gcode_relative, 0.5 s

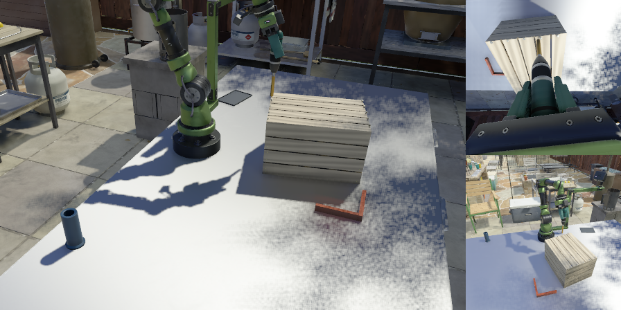R 250 75 361, 39 11 -92, -29 96 0, 39. Camera 542 -1176 745, -28 81 -51, 94 34 3

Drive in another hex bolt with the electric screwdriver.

G91 G1 X-1.6 Y5.9 Z-2.9 A0.0 B0.0 C0.0 S0.0
